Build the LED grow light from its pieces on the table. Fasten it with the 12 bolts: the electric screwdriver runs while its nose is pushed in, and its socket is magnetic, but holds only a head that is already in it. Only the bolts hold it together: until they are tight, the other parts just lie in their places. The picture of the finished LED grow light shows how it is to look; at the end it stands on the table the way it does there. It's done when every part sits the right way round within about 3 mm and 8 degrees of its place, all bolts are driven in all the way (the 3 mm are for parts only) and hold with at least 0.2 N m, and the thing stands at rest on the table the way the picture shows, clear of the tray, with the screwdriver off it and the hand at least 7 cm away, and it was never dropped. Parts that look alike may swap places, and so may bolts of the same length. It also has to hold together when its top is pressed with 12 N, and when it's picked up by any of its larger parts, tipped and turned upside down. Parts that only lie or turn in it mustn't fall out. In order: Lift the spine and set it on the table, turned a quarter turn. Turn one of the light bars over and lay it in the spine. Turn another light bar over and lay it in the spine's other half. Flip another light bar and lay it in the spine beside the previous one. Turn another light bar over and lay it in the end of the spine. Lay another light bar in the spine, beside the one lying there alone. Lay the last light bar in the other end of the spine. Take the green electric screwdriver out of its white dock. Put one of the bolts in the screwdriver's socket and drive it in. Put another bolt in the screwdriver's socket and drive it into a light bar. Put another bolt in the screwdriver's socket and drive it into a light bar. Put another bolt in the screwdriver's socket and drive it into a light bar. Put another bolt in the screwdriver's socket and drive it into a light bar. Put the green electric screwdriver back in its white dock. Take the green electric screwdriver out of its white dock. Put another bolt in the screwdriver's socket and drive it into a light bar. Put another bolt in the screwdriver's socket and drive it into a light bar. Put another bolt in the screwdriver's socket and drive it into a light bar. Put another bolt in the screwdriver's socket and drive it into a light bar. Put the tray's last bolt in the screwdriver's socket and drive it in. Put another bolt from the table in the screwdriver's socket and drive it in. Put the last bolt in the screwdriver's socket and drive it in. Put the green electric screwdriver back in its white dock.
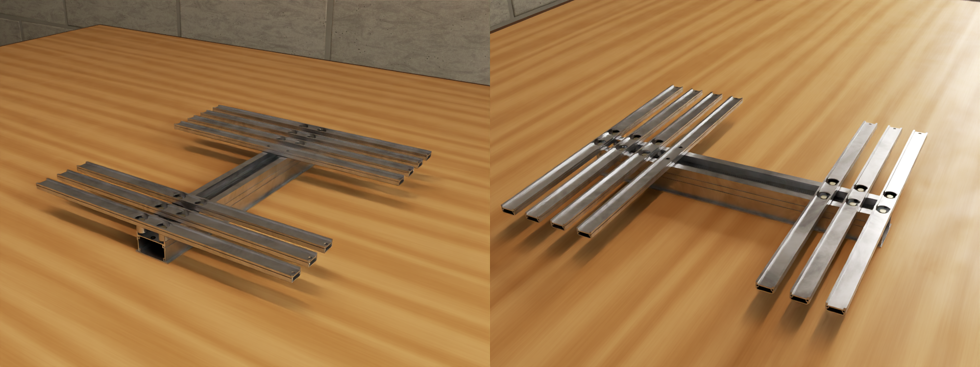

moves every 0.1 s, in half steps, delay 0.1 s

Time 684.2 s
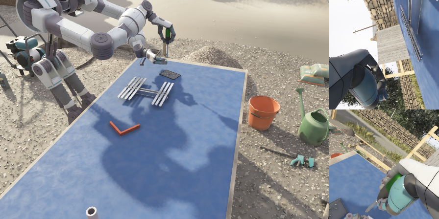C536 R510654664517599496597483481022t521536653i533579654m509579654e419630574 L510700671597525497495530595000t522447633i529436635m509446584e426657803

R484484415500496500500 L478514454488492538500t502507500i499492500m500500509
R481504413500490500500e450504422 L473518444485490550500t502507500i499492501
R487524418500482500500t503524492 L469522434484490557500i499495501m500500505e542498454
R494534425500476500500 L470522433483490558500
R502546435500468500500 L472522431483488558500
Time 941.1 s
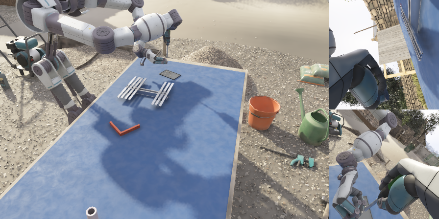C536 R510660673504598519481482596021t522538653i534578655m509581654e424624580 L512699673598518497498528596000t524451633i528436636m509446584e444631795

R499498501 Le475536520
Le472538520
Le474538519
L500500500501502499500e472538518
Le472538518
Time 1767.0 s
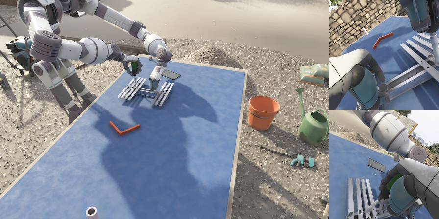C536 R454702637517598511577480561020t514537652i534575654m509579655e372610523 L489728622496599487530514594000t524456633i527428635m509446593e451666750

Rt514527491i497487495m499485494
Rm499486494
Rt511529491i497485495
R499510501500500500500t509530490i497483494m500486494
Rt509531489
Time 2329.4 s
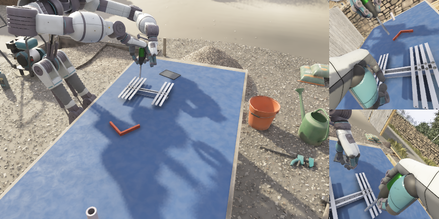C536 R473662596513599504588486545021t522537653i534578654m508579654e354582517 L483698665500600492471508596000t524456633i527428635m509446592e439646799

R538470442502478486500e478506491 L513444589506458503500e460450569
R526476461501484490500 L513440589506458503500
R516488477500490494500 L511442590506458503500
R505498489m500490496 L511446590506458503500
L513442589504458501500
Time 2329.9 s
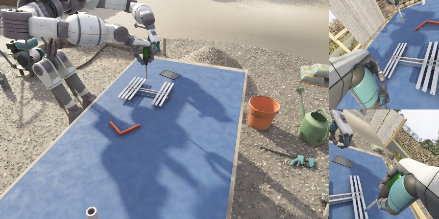C536 R478658588519598507582481554021t522537653i534578654m509579654e351584516 L487683688501600496438504579000t524455633i527428635m509446592e428634816

L513442586504458501500
L511444582507460501500
L509452572506466503500
R500498500t502523493 L509460558504472501500
L507476539504480501500
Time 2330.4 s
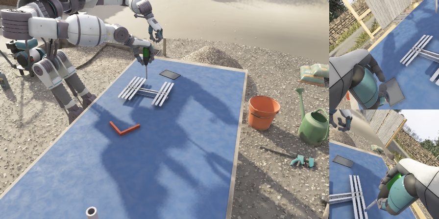C536 R478657588519598506582481554021t522537653i534578654m509579654e350584516 L489670706500600499417501556000t524455633i527428635m509446592e419624826

Ri497488496 L504484523503488500500
L502492510
hold
hold
hold
hold
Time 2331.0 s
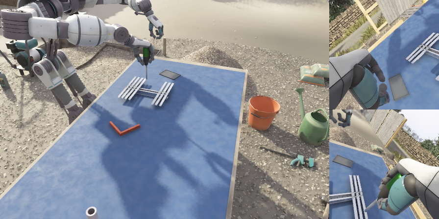C536 R478657588519598506582481554021t521537653i533579654m509579654e350584516 L490669708500600500416500554000t524455633i527428635m509446592e418623827

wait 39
Rt501523492
hold
hold
Rt502524492
hold
hold
hold
hold
hold
hold
hold
hold
hold
B500497500
B500492500
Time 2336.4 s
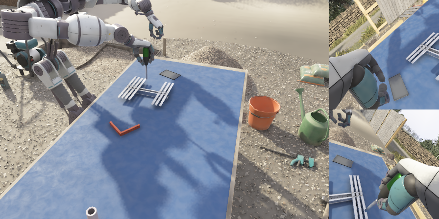C536 R478657588519598506582481554021t521537653i533579654m509579654e350584516 L490669708500600500416500554000t524455633i527428635m509446592e418623827

Rm500489495 B500486500
R498498496503500500500 B500480500
B500475500
B500470500
B500467500
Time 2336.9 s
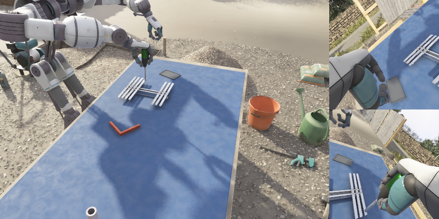C536 R476657580519598507582480553021t521537653i533579654m509579654e347585506 L487669700500600500416500554000t524455633i527428635m509446592e415623817

B500464500
B500463500
B500461500
B500461500
B501462499
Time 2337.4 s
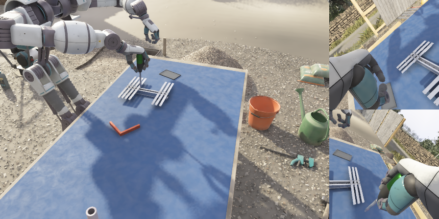C536 R469657560519598507582480553021t521537653i533579654m509579654e341585488 L481669680500600500416500554000t524455633i527428635m509446592e409623799

B501464499
B500466500
Rt503524492 B500469500
B500473500
B500478500
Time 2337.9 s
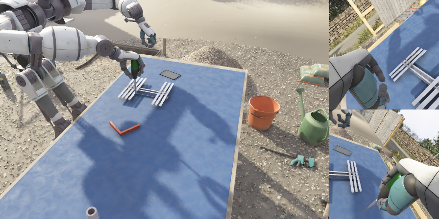C536 R464657544519598508582480553021t521537653i533579654m509579654e336585472 L476669664500600500416500554000t524455633i527428635m509446592e404623782

B500483500
B500489500
B500495500
hold
hold
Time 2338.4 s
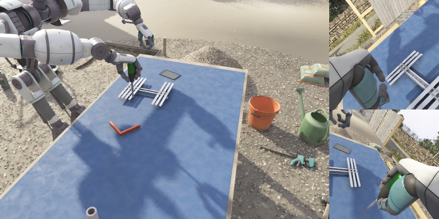C536 R463657539519598508582480553021t521537653i533579654m509579654e335585467 L474669659500600500416500554000t524455633i527428635m509446592e403623778

hold
hold
hold
hold
hold
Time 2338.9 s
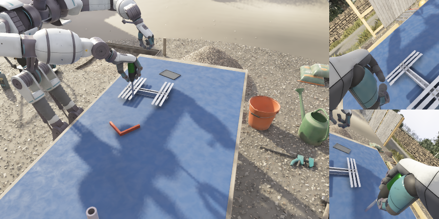C536 R463657539519598507582480553021t521537653i533579654m509579654e335585467 L474669659500600500416500554000t524455633i527428635m509446592e403623778

hold
L500500500
hold
L500500500
hold
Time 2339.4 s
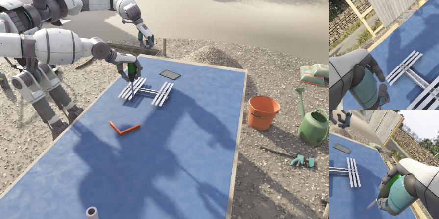C536 R463657539519598507582480553021t521537653i533579654m509579654e335585467 L474669659500600500416500554000t524455633i527428635m509446592e403623778

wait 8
R500498494500502500500
R497498486500504500500
R493496469500508500500
R490496452500512500500
R489496430500516500500e459504489
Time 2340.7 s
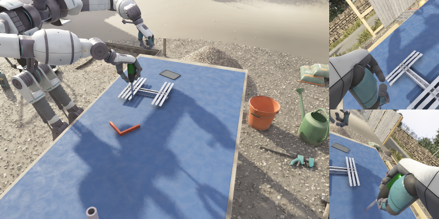C536 R462657535519598507584480550021t521537653i533579654m509579654e331585466 L475669659500600500416500554000t524455633i527428635m509446592e403623778

R486496413500522500500
R486496401500524500500
R484496397500526500500e444510489
R483498396500526500500
R484498397499526499500
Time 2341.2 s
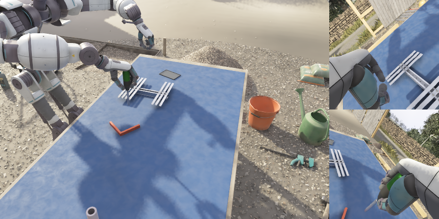C536 R459656509520598503593480530021t521537653i533579654m509579654e317588463 L475668659500600500416501554000t524455633i527428635m509446592e402622778

R483504396499526501500e456512494
R485498396499526501500 Le503506500
R485492396499528499500e462504497
R480510399499526501500m499489495 Le503516500
R490480397497526497500e467492500
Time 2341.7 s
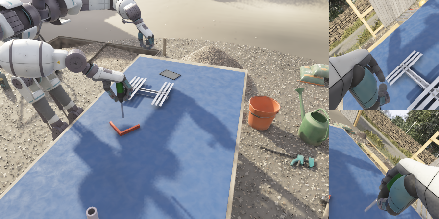C536 R455658485519598499598481510021t521537653i533579654m509579654e306591461 L474670659500600500416500554000t524456633i527428635m509446593e402622778

R480508399500526503500 Le503512500
R487494397499526499500e476500499
R483506396499526501500
R487494394497526500500t502525492
R483504396499528501500
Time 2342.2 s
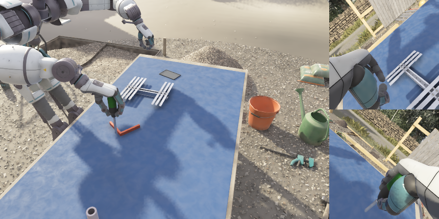C536 R451656458520598494597480488021t521537653i533579654m509579654e302593461 L475668659501600500416501554000t524455633i527428635m509446592e402622778

R484502397499528501500e493502499
R485498399499526499500
R485498399497526500500t502524492
R484498397497526500500e506496500
R487498397499526501500
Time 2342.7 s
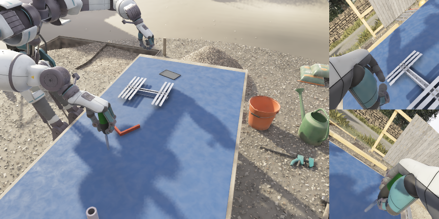C536 R447657429517598489591481464021t521537653i533579654m509579654e301594461 L474669659500600500416500554000t524455633i527428635m509446592e402622778

R487498397500526500500
R488500398499526501500
R487498397497526500500
R487502400497526500500
R486512404497526500500
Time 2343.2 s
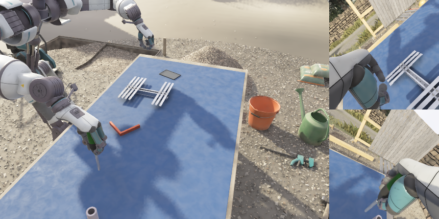C536 R444657405514598487582481446021t521537653i533579654m509579654e306594461 L475669659500600500416500554000t524455633i527428635m509446592e402622778

R487528414497522500500
R488540423497520500500
R492548438497516500500
R494550453497512500500
R496540469499508499500
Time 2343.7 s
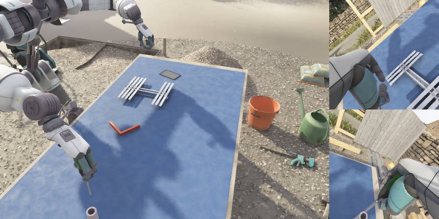C536 R440666385511598484572481433021t521537653i533579654m509578654e314597461 L475669659500600500416500554000t524455633i527428635m509446592e402622778

R497526483500506500500
R498512493
hold
hold
hold
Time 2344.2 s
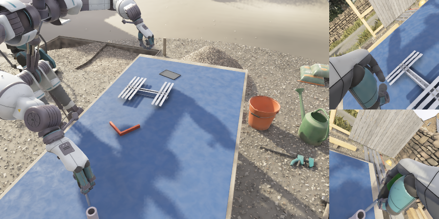C536 R440671382511598484569481430021t521537653i533579654m509578654e316598462 L474669659500600500416500554000t524455633i527428635m509446592e402622778

hold
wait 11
Ri499487496
hold
hold
hold
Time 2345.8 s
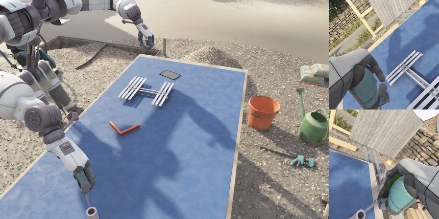C536 R440671382511598484569481430021t521537653i535578654m509578654e316598462 L474669659500600500416500554000t524455633i527428635m509446592e402622778

Ri497488496
hold
hold
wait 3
R499502501
R499506501
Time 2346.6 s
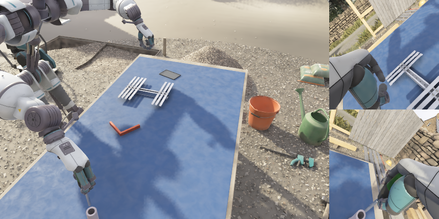C536 R440672382511598484569481430021t521537653i534578654m509578654e316599462 L474669659500600500416500554000t524455633i527428635m509446592e402622778

R499514501
R499520501e503500500
R497532503
R499542504
R500544503
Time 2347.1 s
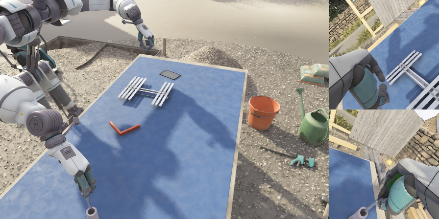C536 R440680383511598484569481430021t521537653i534578654m509578654e317600462 L475669659500600500416500554000t524455633i527428635m509446592e403623778

R499552501
R499554501
R500554500e517514502
R500550500
R499550499
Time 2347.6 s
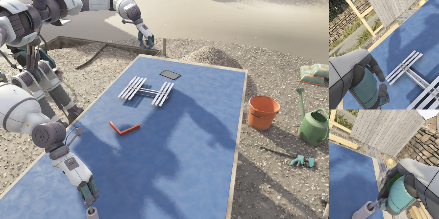C536 R440692383511598484569481430021t521537653i534578654m509578654e321604462 L474669659500600500416500554000t524455633i527428635m509446592e403623778

R499544501
R499542501
R500534500e507524501
R500530500
R500522500
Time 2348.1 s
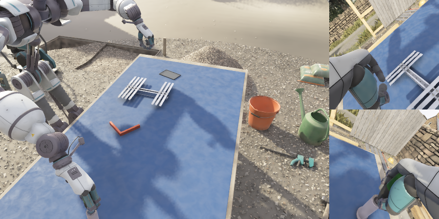C536 R440704383511598484569481430021t521537653i534578654m509578654e324610463 L475669659500600500416500554000t524455633i527428635m509446592e403623778

R500514500
R499508501
hold
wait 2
R500498500
hold
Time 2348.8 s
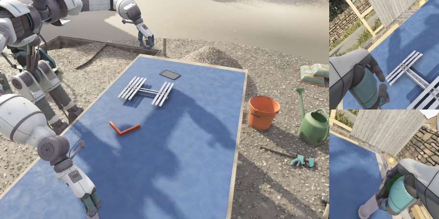C536 R440706383511598484569481430021t521537653i534578654m509578654e325611463 L474669659500600500416500554000t524455633i527428635m509446592e403623778

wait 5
R500502500
R500504500
R500504500
R500502503
R499504501
R499506501
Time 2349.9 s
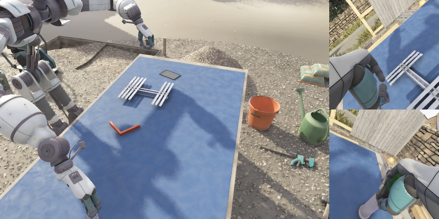C536 R440707383511598484569481430021t521537653i534578654m509579654e325612463 L474669659500600500416500554000t524455633i527428635m509446592e403623778

R500498500
hold
hold
hold
hold
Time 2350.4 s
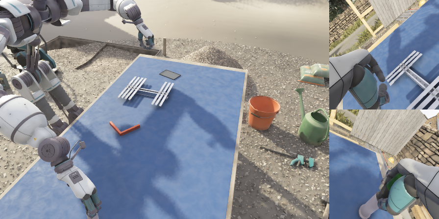C536 R440707383511598484569481430022t521537653i534579655m509579654e325612463 L474669659500600500416500554000t524455633i527428635m509446592e403623778

hold
hold
Ri498487496
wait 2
R500500500t501512497i499494498m500495498
Rt500499500i499500500m500499500
Ri500501500m500501500
hold
R500500500t500500499i500501500m500501500
hold
Rt500499500i500501500m500501499
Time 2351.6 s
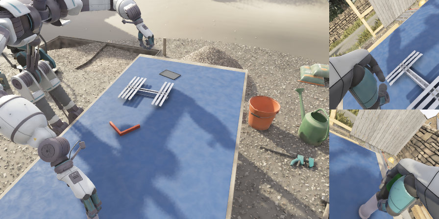C536 R440707383511598484569481430027t521534653i534581655m509581655e325612463 L474669659500600500416500554000t524455633i527428635m509446592e403623778

Ri500501499m500501499
Rt500497500i500504499m500504499
Rt501496500i500504500m500505500
Rm500503500
Rt501499501m500501501
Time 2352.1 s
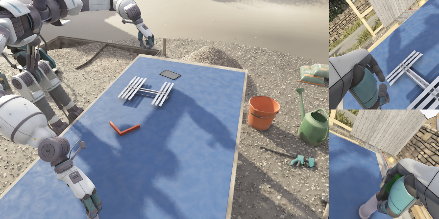C536 R440707383511598484569481430036t521529653i534585654m509586654e325612463 L474669659500600500416500554000t524455633i527428635m509446592e403623778

Rt500497500i500504500m500503500
Rt500497500i500504500m500504500
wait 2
Rt500497500i500502500m500502500
R499496499503500500500i500502500
R499488499504500498500t500497500i500503500m500503500
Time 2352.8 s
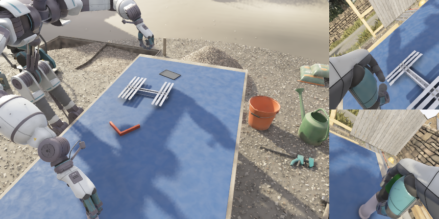C536 R440707383511598484569481430045t521525653i534590655m509591654e325612463 L474669659500600500416500554000t524455633i527428635m509446592e403623778

R497476497506498497500t500496500i500504500m500504500
R499462499504498498500m500503500
R499446499503500500500
R500434500503500500500
R499430499
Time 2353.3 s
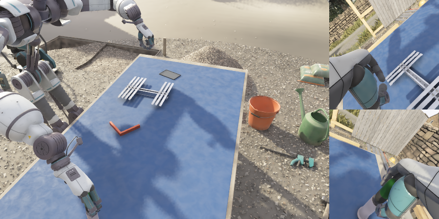C536 R439696382512599488569483430053t521521653i534595655m509595654e321608462 L474669659500600500416500554000t524455633i527428635m509446592e403623778

R501428499501500501500t500499500i500501500m500501500e486470498
R501428499503500503500
R503428497509500508500t500497500i500503500m500503500
R506430497515500514500
R508444500515500517500t501497500i500503500m500503500
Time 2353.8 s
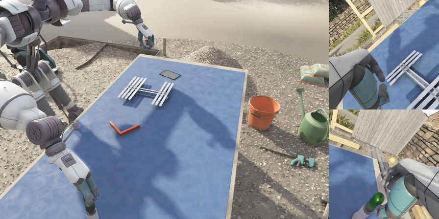C536 R439680382509599492570488430057t521519653i534597655m509597654e321602462 L474669659500600500416500554000t524455633i527428635m509446592e403624778

R507460501512500514500
R506478500509500508500
R501490499504500504500t500499500
hold
hold
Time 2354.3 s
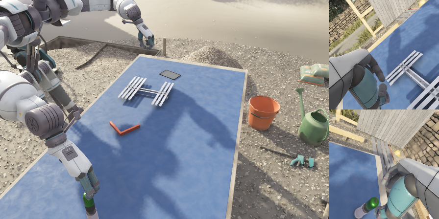C536 R440672383500600500571499429061t522517653i534599655m509599654e326601463 L475669659500600500416500554000t524455633i527428635m509446592e403624778

hold
hold
hold
hold
hold
